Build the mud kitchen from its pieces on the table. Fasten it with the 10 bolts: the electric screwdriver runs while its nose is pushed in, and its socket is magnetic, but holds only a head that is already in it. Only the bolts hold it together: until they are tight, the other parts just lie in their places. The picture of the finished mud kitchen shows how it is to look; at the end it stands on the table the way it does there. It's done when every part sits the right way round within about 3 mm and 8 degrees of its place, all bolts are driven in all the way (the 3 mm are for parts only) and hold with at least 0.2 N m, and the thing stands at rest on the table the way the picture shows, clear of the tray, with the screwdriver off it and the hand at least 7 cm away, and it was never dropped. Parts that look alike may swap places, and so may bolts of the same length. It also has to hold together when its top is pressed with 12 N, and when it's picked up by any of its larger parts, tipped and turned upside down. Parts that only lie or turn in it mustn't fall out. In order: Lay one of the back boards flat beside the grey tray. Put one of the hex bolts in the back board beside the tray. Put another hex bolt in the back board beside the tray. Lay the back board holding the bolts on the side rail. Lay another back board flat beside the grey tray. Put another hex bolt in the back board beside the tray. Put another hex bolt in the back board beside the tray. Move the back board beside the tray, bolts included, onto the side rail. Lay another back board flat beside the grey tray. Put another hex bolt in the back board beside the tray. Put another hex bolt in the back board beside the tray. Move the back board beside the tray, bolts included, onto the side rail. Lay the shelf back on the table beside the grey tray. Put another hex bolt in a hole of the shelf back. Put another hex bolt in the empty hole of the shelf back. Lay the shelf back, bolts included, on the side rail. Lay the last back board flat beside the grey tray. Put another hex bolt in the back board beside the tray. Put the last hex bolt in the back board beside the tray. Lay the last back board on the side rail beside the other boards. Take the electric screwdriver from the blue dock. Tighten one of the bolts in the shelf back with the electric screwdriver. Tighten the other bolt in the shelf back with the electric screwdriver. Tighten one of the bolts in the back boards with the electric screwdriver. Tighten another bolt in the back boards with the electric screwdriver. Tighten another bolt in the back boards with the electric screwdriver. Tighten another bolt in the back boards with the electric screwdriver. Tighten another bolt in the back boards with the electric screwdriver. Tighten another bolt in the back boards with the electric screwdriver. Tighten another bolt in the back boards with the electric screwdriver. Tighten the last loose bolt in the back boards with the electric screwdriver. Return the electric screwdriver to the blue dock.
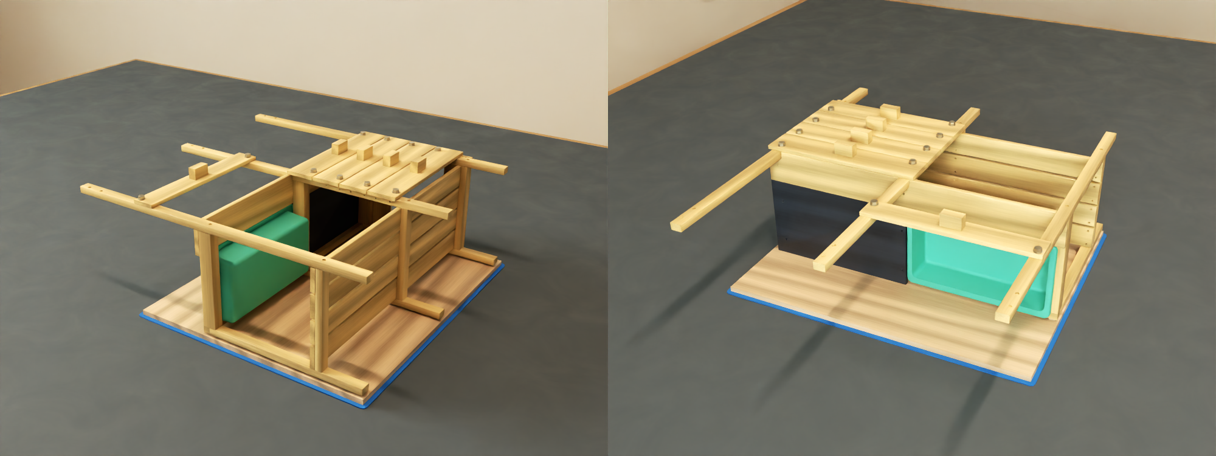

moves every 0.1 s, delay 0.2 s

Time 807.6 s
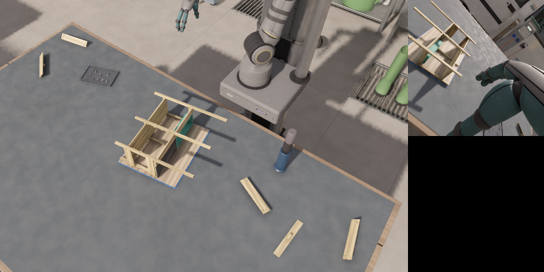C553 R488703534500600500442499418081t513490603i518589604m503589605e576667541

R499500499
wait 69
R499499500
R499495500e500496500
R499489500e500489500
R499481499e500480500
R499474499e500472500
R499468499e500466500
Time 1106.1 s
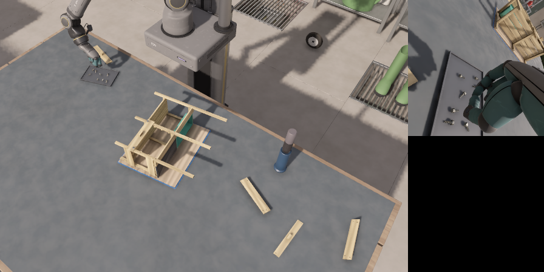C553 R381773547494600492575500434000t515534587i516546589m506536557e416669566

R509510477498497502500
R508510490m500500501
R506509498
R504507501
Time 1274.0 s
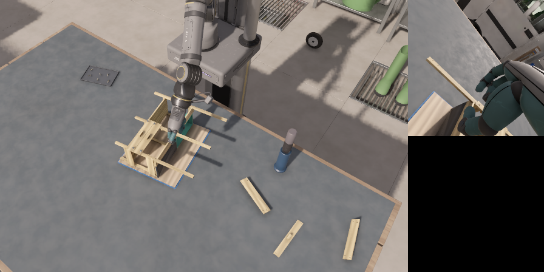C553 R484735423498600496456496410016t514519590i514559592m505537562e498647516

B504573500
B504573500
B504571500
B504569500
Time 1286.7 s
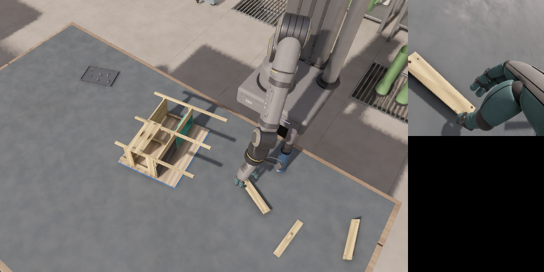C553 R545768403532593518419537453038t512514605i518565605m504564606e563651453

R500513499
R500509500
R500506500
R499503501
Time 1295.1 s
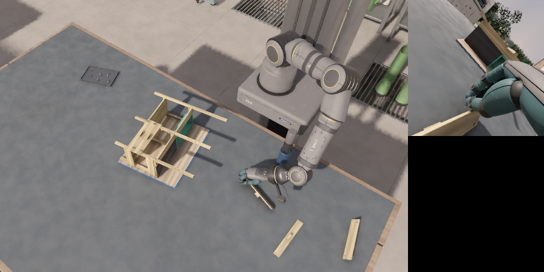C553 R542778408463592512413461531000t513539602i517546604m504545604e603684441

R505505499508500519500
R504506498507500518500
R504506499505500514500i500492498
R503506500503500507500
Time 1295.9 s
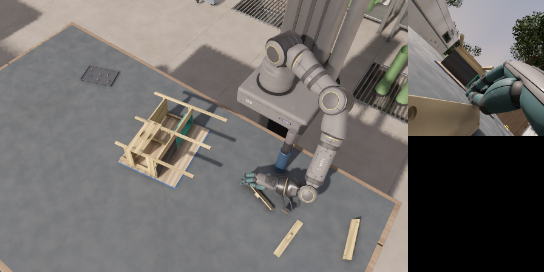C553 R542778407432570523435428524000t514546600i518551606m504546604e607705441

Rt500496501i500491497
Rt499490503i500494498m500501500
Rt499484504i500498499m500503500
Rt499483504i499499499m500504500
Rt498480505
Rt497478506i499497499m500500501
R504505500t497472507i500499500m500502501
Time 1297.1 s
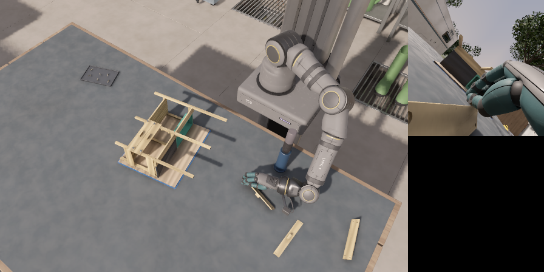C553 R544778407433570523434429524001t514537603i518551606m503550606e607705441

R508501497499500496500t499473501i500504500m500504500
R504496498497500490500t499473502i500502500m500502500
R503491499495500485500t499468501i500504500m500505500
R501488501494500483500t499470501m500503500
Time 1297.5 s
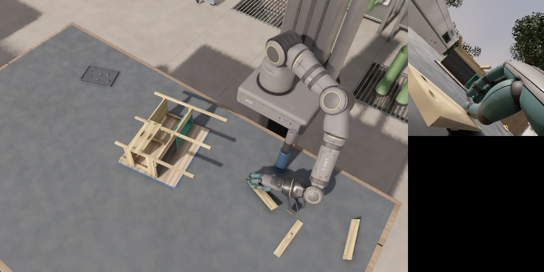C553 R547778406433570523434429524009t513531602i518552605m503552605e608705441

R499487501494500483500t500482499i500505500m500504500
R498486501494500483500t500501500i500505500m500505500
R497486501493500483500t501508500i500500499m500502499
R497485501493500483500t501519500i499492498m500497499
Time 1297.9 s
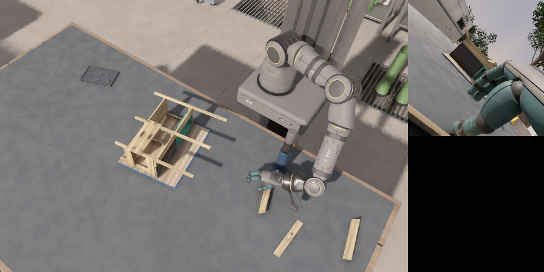C553 R549774405447583518422444528043t512501604i518556605m503557605e608691442

R498488501495500486500t502526497i499485496m500493498
R499493501t502525496i499487496m500493498
Rt501517496i500494498m500496499
Rt499491502i501515504m500507502
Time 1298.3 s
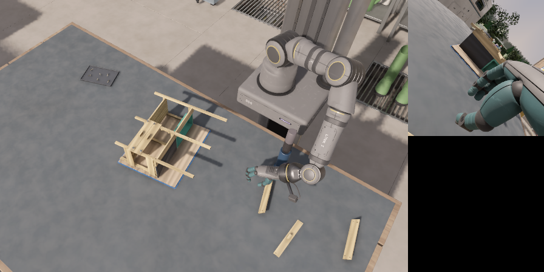C553 R549769405466593511412464531023t513518604i517551603m503556604e605677444

hold
Rt499487503
hold
Ri500501500m500501500
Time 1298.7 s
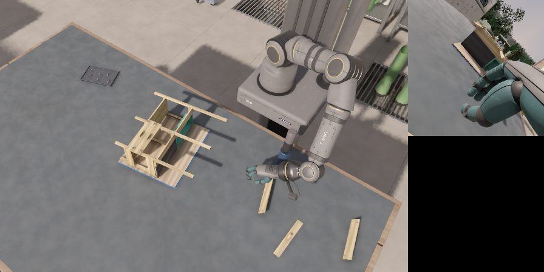C553 R549769405468594511411466531021t513523604i518556605m503558605e604676444

hold
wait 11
R499496500
R498488500
R498476499
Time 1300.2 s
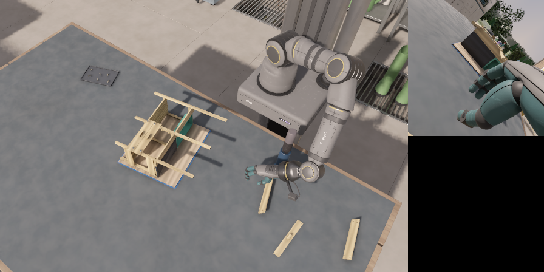C553 R549769405468594511411466531030t513518604i518561606m503560605e604676444

R498461499
R498450499
R499444500
R499447500
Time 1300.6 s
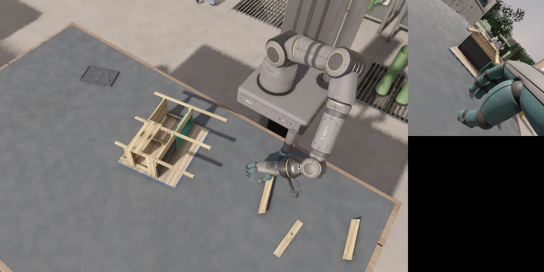C553 R548761405468594511411466531030t513518604i518561606m503560605e603671447

R499457500
R499471499
R499485499
hold
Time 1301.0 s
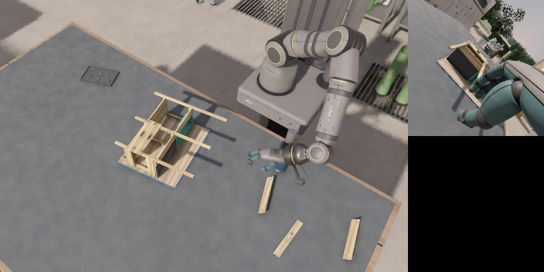C553 R549744405468594511411467531030t513518604i518561606m503560605e601659454

R499499500
hold
hold
B500498500
B501492500
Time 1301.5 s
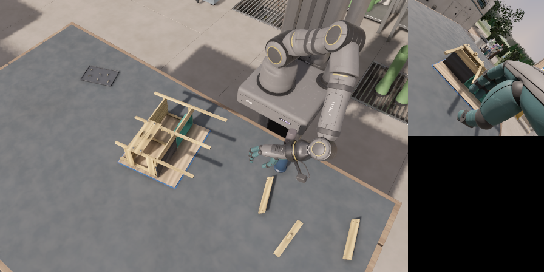C553 R549738405468594511411466531030t513518604i518561606m503560605e600657455

B502481500
B504469500
B505458501
B506449501
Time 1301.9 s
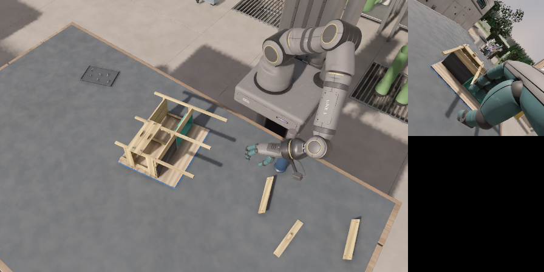C553 R544738407468594511411466531030t513518604i518561606m503560605e597657457

B507442500
B508437500
B508434501
B508433501
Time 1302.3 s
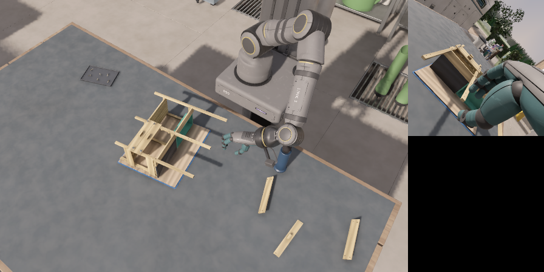C553 R524738418468594511411466531030t513518604i518561606m503560605e579657467

B508434501
B508437501
B507443500
B506450500
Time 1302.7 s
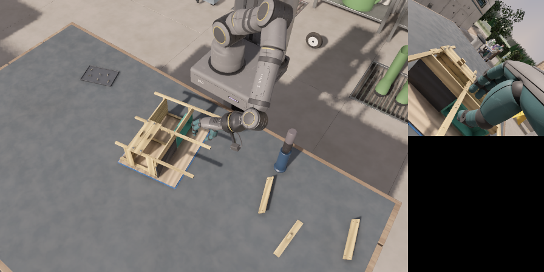C553 R500738431468594511411466531030t513518604i518561606m503560605e554657481

B505458501
B504469501
B503480500
hold
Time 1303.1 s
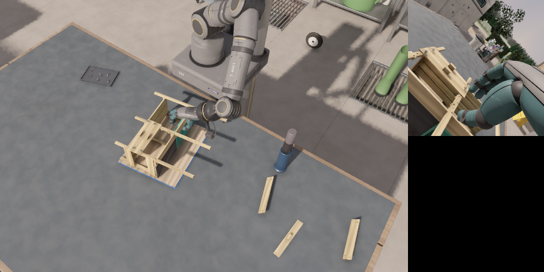C553 R483738440468594511411466531030t513518604i518561606m503560605e535657491

hold
hold
hold
hold
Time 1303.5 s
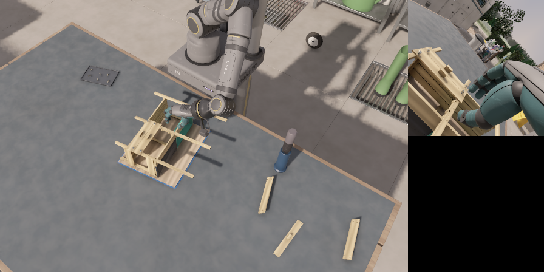C553 R479738442468594511411466531030t513518604i518561606m503560605e530657494

hold
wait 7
Rt500496501i499506501m500495497
Rt500487501i498516501m501483486
Rt500479501i496522500m501479472
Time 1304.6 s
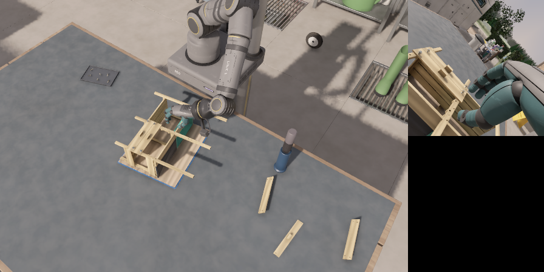C553 R479738442468594511411466531030t513518604i518561606m503560605e530657494

Rt500479499i496521498m501484466
Rt500483497i497513497m501493473
Rm501498488
Rm500498494
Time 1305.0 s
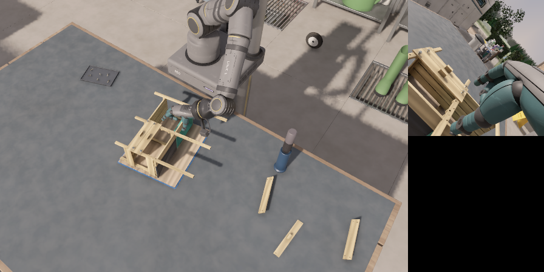C553 R479738442468594511411466531050t513498606i514583606m504539578e530657494

Rm500499497
Ri500502499
hold
hold
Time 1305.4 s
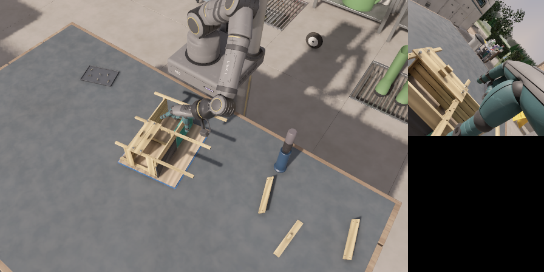C553 R479738442468594511411466531059t513490603i513587605m505536564e530657494

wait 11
Rt500504501i500499500
R501501497500498500500t500510500i499494498
R505502491501495499500t500513495i500489491
R509505482502491498500t500514488i500490489
R513506475503487498500t500512488i500491488
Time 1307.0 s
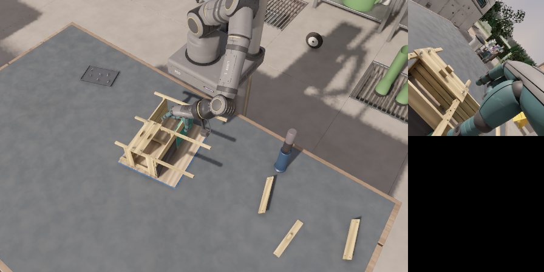C553 R479739442468594511411466529050t513496604i512580606m505536563e530657493

R516507471502484497500t500511491i500491493
R520506471502482496500t501511496i501490496
R521505472502481496500t501509499i501491499
R521503474502481496500t501509500
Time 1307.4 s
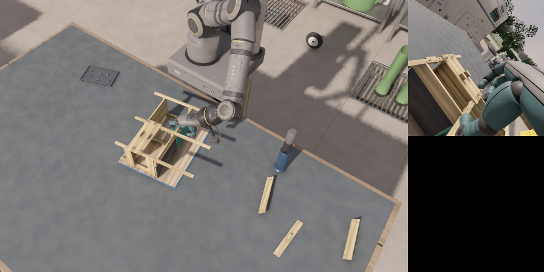C553 R485741433469595509406468513027t513512591i513566592m505536563e532660492

R521502476502481496500t500503499i501497499m500500499
R521502477502480495500t500506498i501493497m500500497
R521502477502480495500t501508497i502490496
R520500477502480496500t501512496i502488496m500500497
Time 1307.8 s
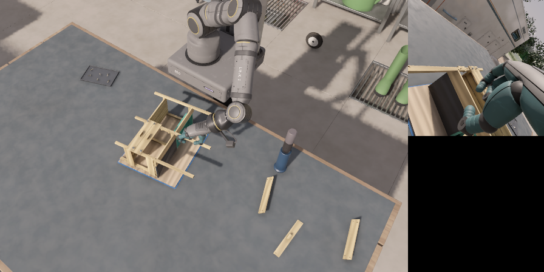C553 R493742423472596504405472489015t514521590i514559591m505536562e532661491

R520500478502481496500t501507498i501494499m500500497
R519501479502481496500t500493502i499508503m500500502
R519505482502481495500i498510504m500500502
R518509486502482495500t500494503i499506503m500501503
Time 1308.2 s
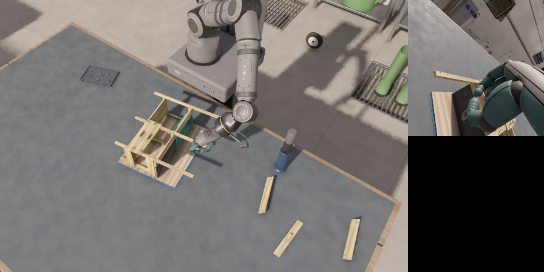C553 R501743415476597501409478465000t515531587i516548588m505536558e532660492

R519511489502482495500t499496501i499503501m500500502
R519513491502482495500
R520515493502481494500t499497500i499502500m500500501
R520516495502481494500t500499500i500501500
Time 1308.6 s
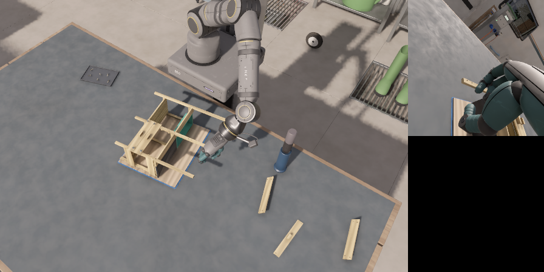C553 R509746410482598499419484444012t514522591i514557591m505537562e532660492

R521516497502481494500t500499500i500501500
R520515497502482495500t500499500i500501500
R520514498502481494500
R519513500502481494500
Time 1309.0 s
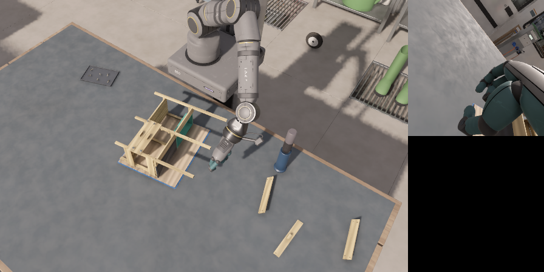C553 R517752408489599499434491425015t514520590i514559592m505537562e531660491

R519510504501481494500
R519507507501482494500
R516504507501484495500
R511503505501488496500
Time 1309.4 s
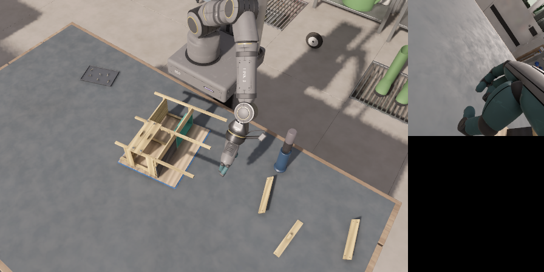C553 R523756408495600499451497413016t514519590i514559592m505537562e530659491

R505501503500493497500
R501500501500497498500
R499500501
hold
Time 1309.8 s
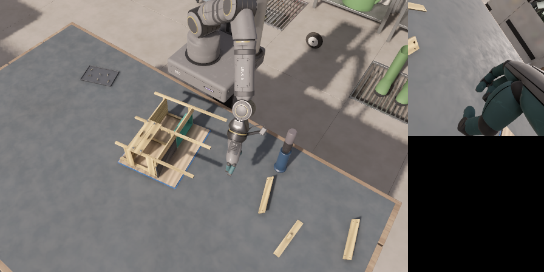C553 R528758411500600500466500406016t514519590i514559592m505537562e529657492

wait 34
R499499500
R500493500
R500486500
R500474500
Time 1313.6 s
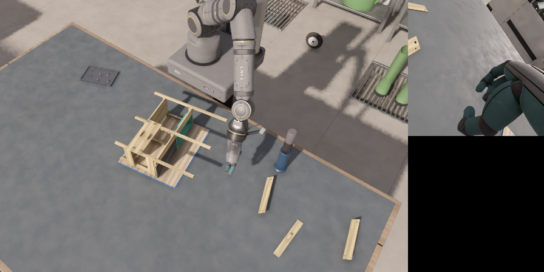C553 R528758411501600500466500406016t514519590i514559592m505537562e528657492

R498465500
R498465499
R498473500
R499485500
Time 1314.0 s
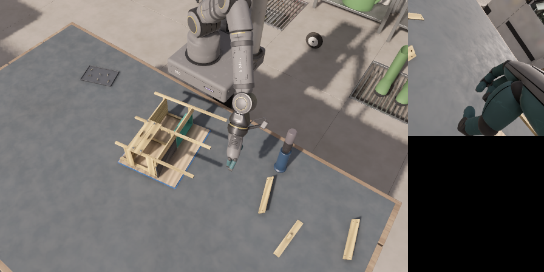C553 R528748410501600500466500406016t514519591i514559592m505537562e524653495

R498493500
hold
hold
hold
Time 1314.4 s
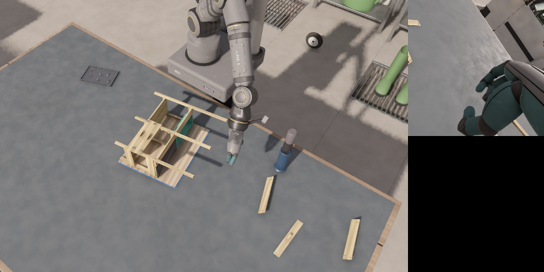C553 R528743410500600500466500406016t514519591i514559592m505537562e521650497

hold
B500504500
B500513500
B500525501
B500536501
B499546501
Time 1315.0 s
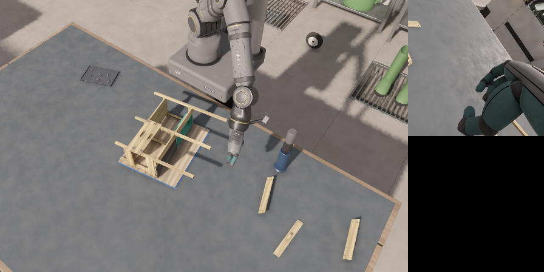C553 R529743410501600500466500406016t514519591i514559592m505537562e523649496

B499554502
B500560502
B500564502
B499567502
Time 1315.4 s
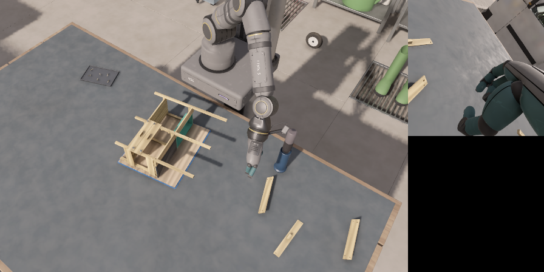C553 R546743399501600500467500406016t514519591i514559592m505537562e538649485

B499569502
B500567502
B500564502
B500558501
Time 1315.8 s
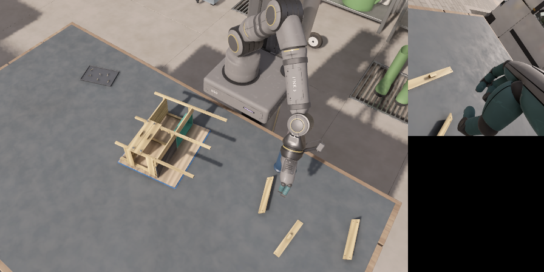C553 R570743383501600500467500406016t514519591i514559592m505537562e562649470

B499551501
B499542501
B500533501
B500522501
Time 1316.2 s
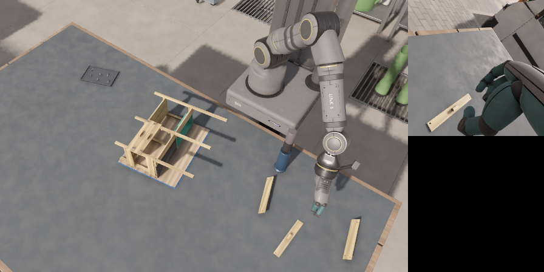C553 R591743369500600500468500405016t514519591i514559592m505537562e582649456

B500510500
hold
hold
hold
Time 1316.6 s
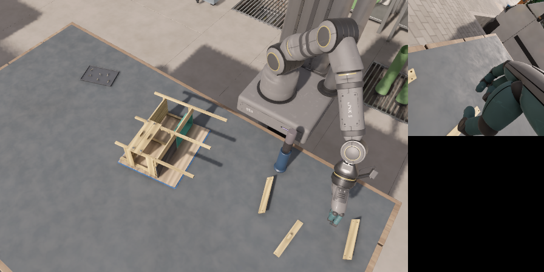C553 R600743363500600500468500405016t514519591i514559592m505537562e591649450

hold
hold
hold
hold
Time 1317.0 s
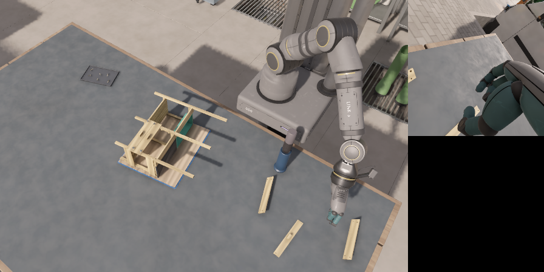C553 R599743363501600500468500405016t514519591i514559592m505537562e591649450

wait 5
Rt500498503i500504504m500500503
Rt501490510i500513511m499502517
Rt502479514i501523513m498519536
Rt501475510i503522508m499546538
Rt499481503i504516501m499545524
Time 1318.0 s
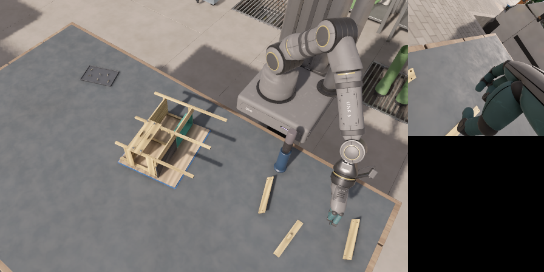C553 R599743363501600500468500405021t514516594i514565597m505536568e591649450

Rt498490499m500534508
Rt498495499m500517500
hold
hold
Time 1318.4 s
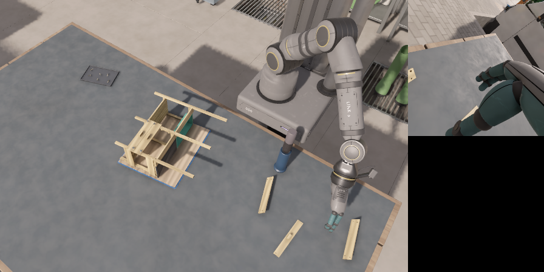C553 R599743363501600500468500405077t515493604i517588605m503578606e591649450

hold
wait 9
R498501500500501500500t500505501i500495501m500495500
R495505501501504499500
R491510500502508499500t500507501i500494501m500495500
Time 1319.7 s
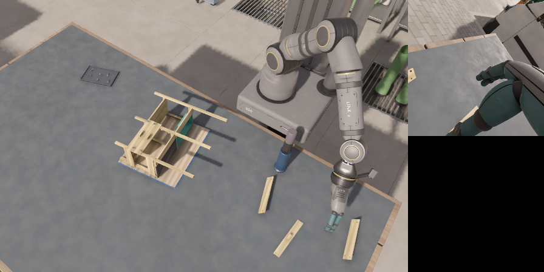C553 R599743363501600500468500405081t513490603i518589604m503590605e591649450

R485516499503513498500t500503501i500498501m500499500
R481520499504516498500t500509501i500494501m500498500
R479521501504519497500t500518501i500488501m500494500
R478520504504520497500t500520501i500487501
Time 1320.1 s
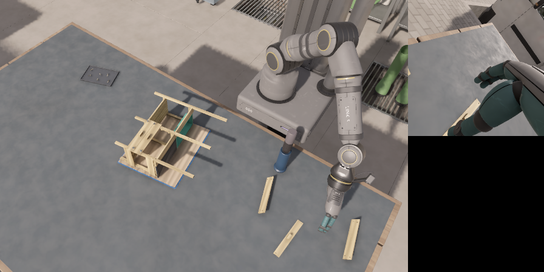C553 R596747363502600502457503410075t513496605i517583606m503585605e592651448

R477518507504520497500t501524498i500484500m500491500
R476516510504520497500t501515498i500490499m500492500
R475513513503521497500t499491499i500502499m500493500
R476512516503521496500t499483500i500509499m500498500
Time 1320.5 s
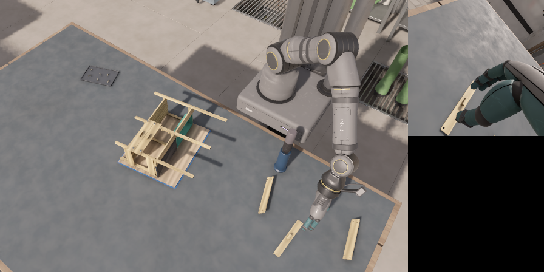C553 R590754364506600506439509422045t513516606i517569607m504578605e592656443

R477510517503521496500
R477509519503521496500t500496500i500501500m500498500
R478508520503521496500t500499500i500499500m500499500
R479506523502520496500t500501500i501500500
